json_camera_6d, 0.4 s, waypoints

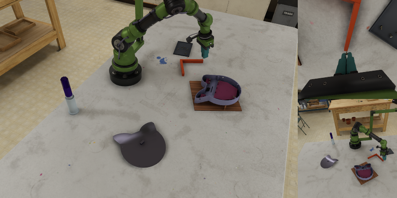R 315 -248 1342, 17 65 74, -39 -65 65, 6. Camera 811, 1 -71 -70
{"arm": {"position": [0.315, -0.248, 1.342], "rotation": [-0.905, 0.399, -0.145, -0.391, -0.650, 0.652], "gripper": 0.006}}

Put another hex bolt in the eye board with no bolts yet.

{"arm": {"position": [0.310, -0.264, 1.287], "rotation": [-0.861, 0.453, -0.231, -0.487, -0.607, 0.628], "gripper": 0.003}}
